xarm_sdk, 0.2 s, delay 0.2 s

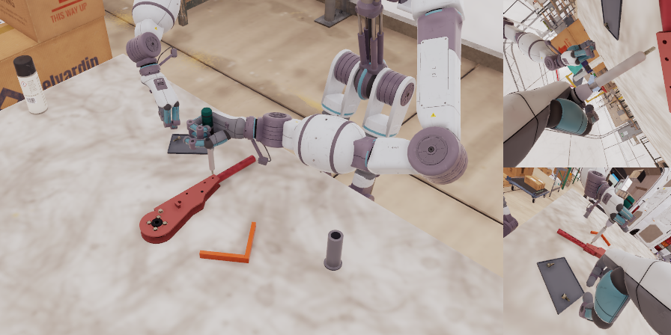R 487 -360 840, 9 1 -100, 29 96 3, 5, tips 24 40 133, 27 76 135, 9 55 93. L 604 -121 982, 97 -23 2, 23 97 -5, 0, tips 47 -77 128, 30 -52 80, 7 -50 80. Base. Camera 1337 900 1970, -52 -54 -66, -70 71 -3
right.set_servo_cartesian([487.4, -360.0, 840.2, 178.2, 4.7, 163.3])
right.set_gripper_position(34)
right.move_thumb(24.3, 40.2, 133.5)
right.move_index(26.7, 76.0, 135.3)
right.move_middle(8.8, 54.6, 92.8)
left.set_servo_cartesian([603.9, -121.4, 982.3, -66.0, 86.6, -79.4])
left.set_gripper_position(0)
left.move_thumb(47.3, -77.3, 128.0)
left.move_index(29.7, -51.6, 79.8)
left.move_middle(7.1, -50.1, 80.0)
base.move(0.0, 0.0, 0.0)

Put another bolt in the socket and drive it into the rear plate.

right.set_servo_cartesian([482.4, -369.0, 805.7, 180.1, -0.2, 161.1])
right.set_gripper_position(33)
right.move_thumb(24.4, 39.9, 133.6)
right.move_index(26.4, 76.4, 136.0)
right.move_middle(8.8, 54.6, 93.5)
left.set_servo_cartesian([604.0, -121.4, 982.7, -71.4, 86.7, -84.9])
left.move_thumb(46.0, -79.9, 126.2)
left.move_index(30.5, -58.5, 73.7)
left.move_middle(8.1, -51.1, 79.0)
base.move(0.0, -0.1, 0.0)
